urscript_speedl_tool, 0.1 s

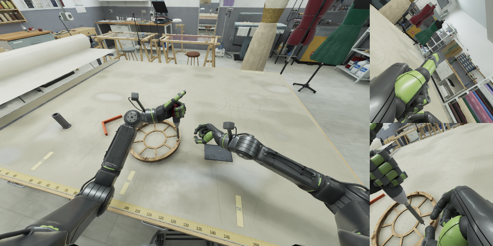R 39 433 346, -86 50 7, 11 5 99, 3, tips 18 34 107, 18 60 108, 6 43 74, -10 41 66, -21 39 60. L 17 317 382, 92 -3 -38, -38 1 -93, 0, tips 65 -95 79, 23 -33 65, 5 -31 66, -11 -31 67, -29 -45 75. Base. Head 0 45. Camera 1365, 0 71 70, 100 0 0

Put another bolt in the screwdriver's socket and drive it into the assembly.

speedl(in_tool([-0.044, 0.004, 0.001, 0.74, -0.32, -0.49]), a=5) # right
rq_move(245) # right
set_thumb([0.000, 0.000, 0.000]) # right
set_index([0.000, 0.000, 0.000]) # right
set_middle([0.000, 0.000, 0.000]) # right
set_ring([0.000, 0.000, 0.000]) # right
set_little([0.000, 0.000, 0.000]) # right
speedl(in_tool([-0.107, 0.012, 0.007, 0.05, -0.21, 0.06]), a=5) # left
rq_move(255) # left
set_thumb([0.000, 0.000, 0.000]) # left
set_index([0.000, 0.000, 0.000]) # left
set_middle([0.000, 0.000, 0.000]) # left
set_ring([0.000, 0.000, 0.000]) # left
set_little([0.000, 0.000, 0.000]) # left
set_base([0.000, 0.000, 0.00])
set_head([0.00, 0.00])
